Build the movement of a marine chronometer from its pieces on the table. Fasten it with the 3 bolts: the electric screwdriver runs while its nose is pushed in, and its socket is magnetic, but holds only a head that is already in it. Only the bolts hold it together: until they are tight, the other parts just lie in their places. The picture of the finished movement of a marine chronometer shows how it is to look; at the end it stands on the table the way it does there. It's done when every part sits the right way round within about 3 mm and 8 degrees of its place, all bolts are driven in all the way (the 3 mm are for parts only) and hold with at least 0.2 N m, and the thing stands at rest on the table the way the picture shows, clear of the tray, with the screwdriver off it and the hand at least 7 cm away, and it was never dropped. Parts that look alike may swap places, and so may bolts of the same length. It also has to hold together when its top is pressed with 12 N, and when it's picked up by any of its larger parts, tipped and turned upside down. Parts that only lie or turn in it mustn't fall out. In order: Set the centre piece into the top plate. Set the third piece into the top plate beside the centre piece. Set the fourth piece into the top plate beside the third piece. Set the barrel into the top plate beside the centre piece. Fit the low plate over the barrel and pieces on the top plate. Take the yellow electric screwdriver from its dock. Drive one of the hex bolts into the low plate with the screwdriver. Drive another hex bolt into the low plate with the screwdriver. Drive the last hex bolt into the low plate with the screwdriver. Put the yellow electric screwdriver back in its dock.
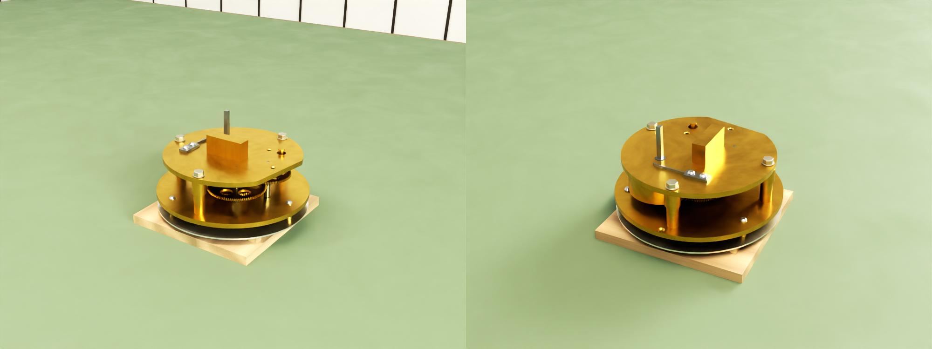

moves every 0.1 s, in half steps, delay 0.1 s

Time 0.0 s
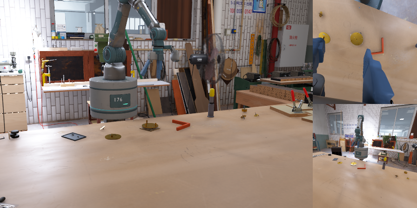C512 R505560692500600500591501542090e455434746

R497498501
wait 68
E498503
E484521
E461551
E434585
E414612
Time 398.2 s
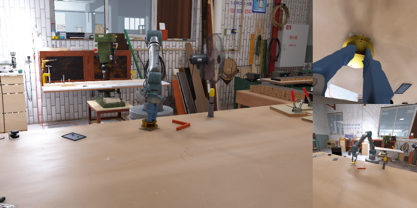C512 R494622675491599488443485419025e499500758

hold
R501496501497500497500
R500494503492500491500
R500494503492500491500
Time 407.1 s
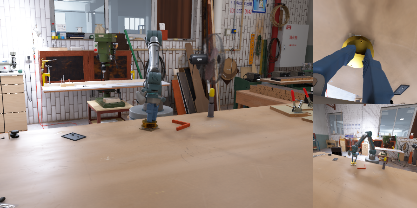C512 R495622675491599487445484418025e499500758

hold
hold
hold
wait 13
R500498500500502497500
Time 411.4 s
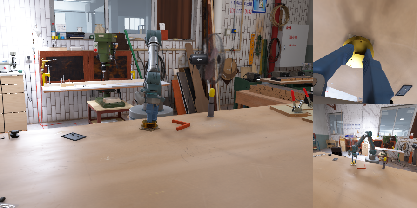C512 R494623675493599486442485420030e499500759

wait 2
R500498503
R499494501
R499492501
hold
R501496501
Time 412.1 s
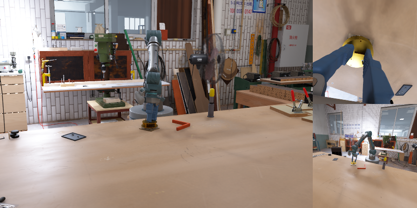C512 R494622675493599486442485420030e498500759

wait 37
R500494503
R500486503
R503476503
R504468504
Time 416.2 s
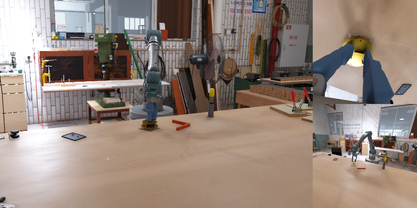C512 R494621675493599486442484420030e498500760

R511456509499496501500
R522446515499492501500
R533438525498488504500
R543436532497482508500
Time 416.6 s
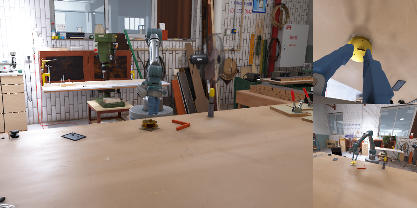C512 R497611677493599485445483418030e499497766

R557436541496478511500
R571438551496474511503
R578444551496472511500
R580452549496470512506
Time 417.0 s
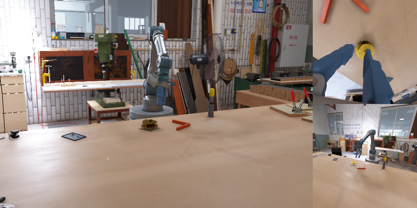C512 R510598686488597479462476411030e502493780

R583460542497468514500
R590464536498468513503
R593468535499468514500
R594470536498470514503
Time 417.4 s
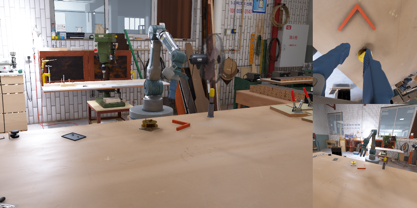C512 R529590694483595473486471405040e504491790

R595472541498470516500
R593474544499470515503
R593478547499470515500
R594480553500470516500
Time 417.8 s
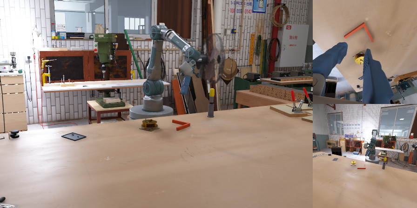C512 R549584703478592467511469406046e507491793

R589482557500472516503
R584480560501472516506
R580480565501472518500
R579480568502472518503
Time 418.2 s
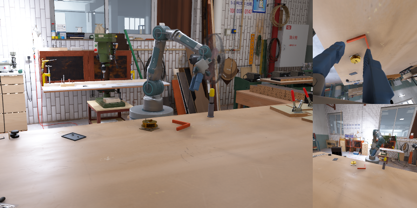C512 R568580715473588461535471411052e512491793

R576482574503472520500
R572484578502472520500
R568490580503472520500
R565494580503472523503
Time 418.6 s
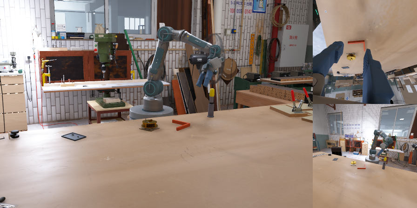C512 R584576731469584455556478420055e520492794

R565504577504472523500
R565516574504472524500
R562526562503476520500
R556534548502480517500
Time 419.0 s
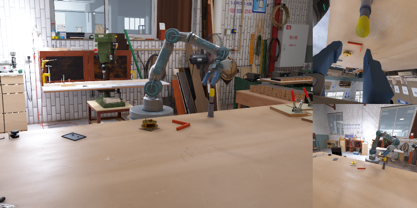C512 R599578747464579450574491434058e532496796

R539538531504486512500
R523536519504490508500
R508526509
R500516503501498502500
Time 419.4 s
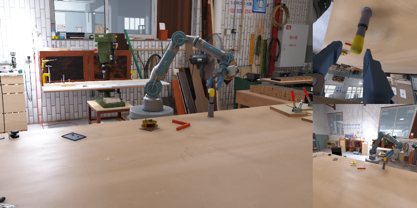C512 R607586753462576447581499441058e543500798

R496506501
R496502501
hold
hold
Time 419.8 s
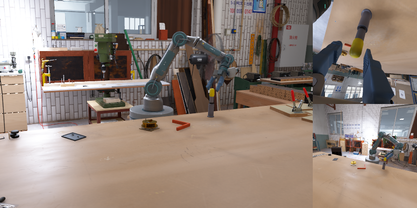C512 R607588753462576447581500441058e545501798

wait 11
E511498
E533494
E564489
E596483
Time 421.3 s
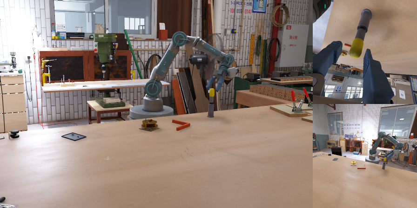C512 R607588753462576448581500441058e545501798

E624479
E645475
E657473
E659473
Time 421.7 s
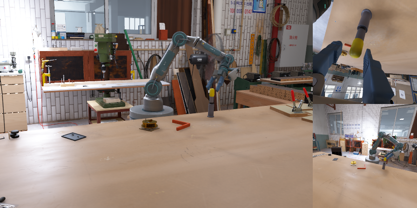C512 R607588753462576448581500441058e545501798

E651474
E634477
E608482
E575487
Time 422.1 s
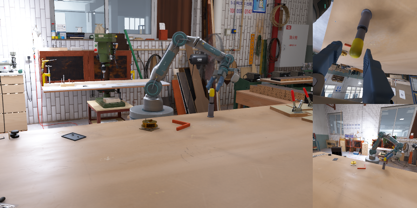C512 R607588753462576448581500441058e545501798

hold
hold
hold
hold
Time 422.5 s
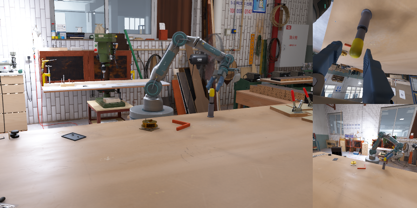C512 R607588753462576448581500441058e545501798

hold
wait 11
R493504497
R489512491
R481522484
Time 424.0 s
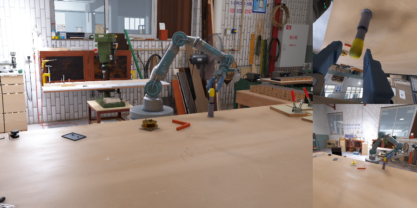C512 R606589752462576448581500441058e545501798

R479528481
R478524486
R483516493
R487508499
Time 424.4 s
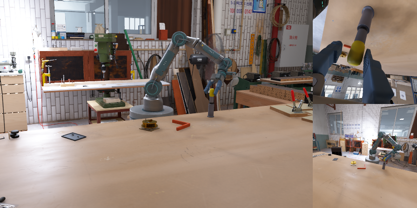C512 R602594749462576448581500441058e544501796

R490504500
hold
hold
R498498501500498500460
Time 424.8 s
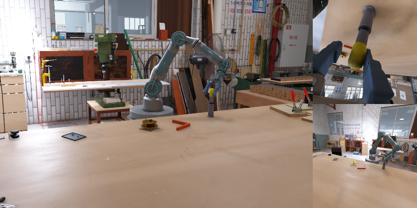C512 R601596749462576448581500441058e543500796

R498498501500498500460
R498498501500500500460
R498498501502500499466
hold
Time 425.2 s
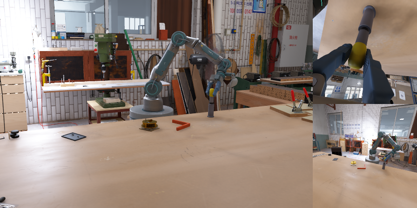C512 R601596749463576447581500442034e543500796

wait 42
R498496501
R498492501
R498482501
R500470500
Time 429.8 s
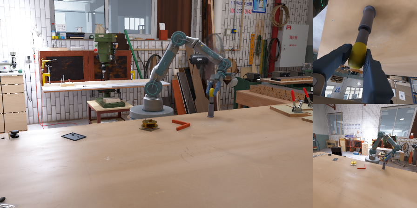C512 R601595749463577448582500442034e543500796

R499456498
R499446498
R500434500
R500428500
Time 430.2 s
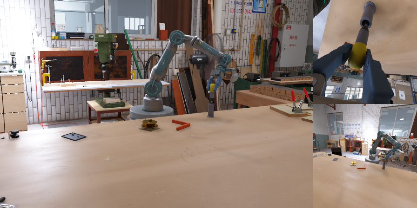C512 R602586748463577448582500442034e540499797

R498426501
R496428501
R496436501
R496446501498502501500
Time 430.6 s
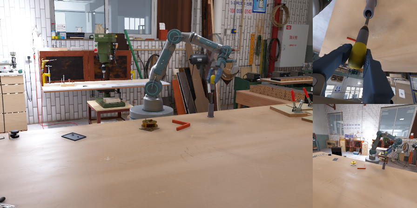C512 R602571748463577448581500442034e536497797

R496460501
R497472502
R497484502
hold
